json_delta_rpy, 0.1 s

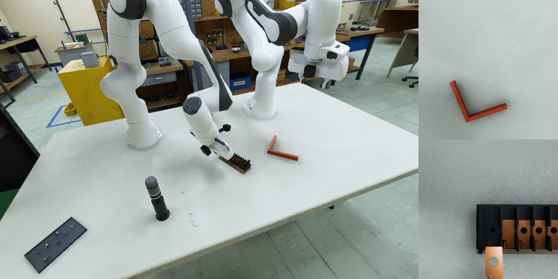R 369 -53 817, -14 32 -94, 91 40 0, 0. L 409 342 1069, -7 16 -98, 92 40 0, 62. Camera 993 -254 1360, -78 21 -59, 31 95 -7

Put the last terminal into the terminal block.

{"right": {"position": {"x": 0.0, "y": 0.0, "z": -1.5}}}
